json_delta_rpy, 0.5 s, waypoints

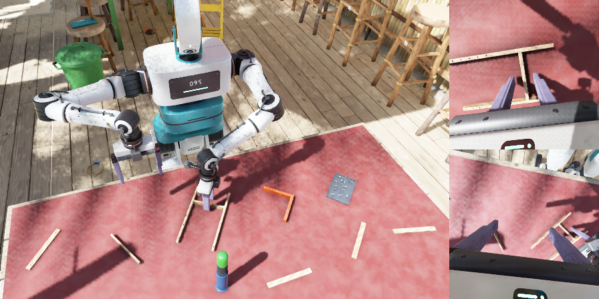R 370 -280 218, 0 0 -100, 0 100 0, 128. L 436 -47 30, 0 -1 -100, -83 56 -1, 46. Base. Camera 1222 -277 1186, -65 24 -72, 34 94 1

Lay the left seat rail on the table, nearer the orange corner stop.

{"left": {"position": {"x": 0.2, "y": 0.1, "z": -11.7}}, "base": {"forward": -0.2, "left": 0.0, "turn_left": 0.0}}
